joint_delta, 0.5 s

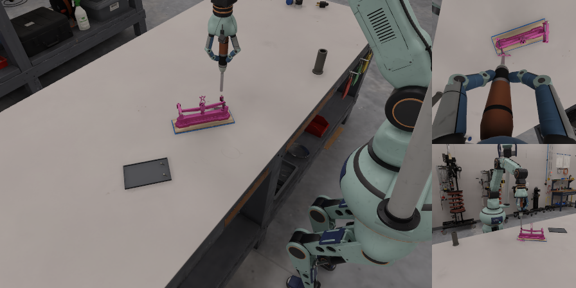R joints -1 26 81 -1 62 -4, 549 6 251, 2 -1 -100, 100 9 2, 22, tips 0 -25 144, 15 7 142, -15 7 142. Torso joints 253. Base. Camera -11 782 836, 41 -55 -73, -80 -60 -1

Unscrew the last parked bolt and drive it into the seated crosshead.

R506501504508498872485t500528484i481484485m520482483 B500500500
